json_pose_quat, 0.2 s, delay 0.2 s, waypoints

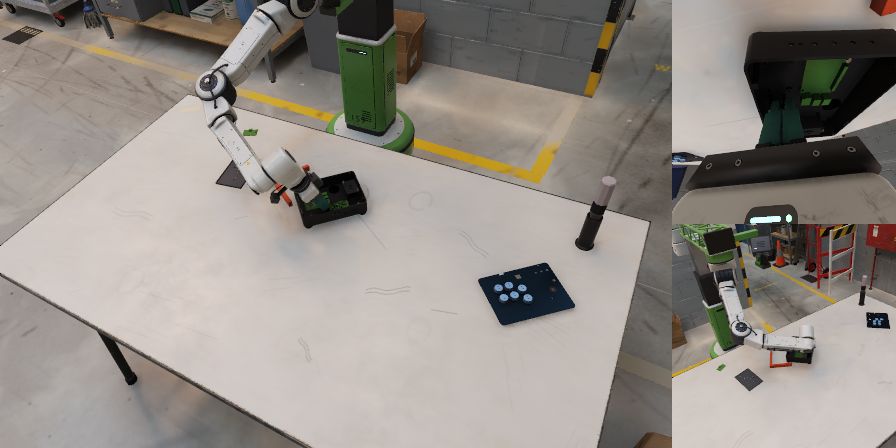R 697 263 814, -37 26 -89, -57 -82 0, 6. Base. Camera 1588 932 1897, -56 -40 -73, -50 86 -9
{"arm": {"position": [0.697, 0.263, 0.814], "rotation": [0.070, -0.927, 0.293, 0.224], "gripper": 0.006}, "base": [0.000, 0.000, 0.000]}

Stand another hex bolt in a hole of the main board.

{"arm": {"position": [0.697, 0.264, 0.813], "gripper": 0.004}}
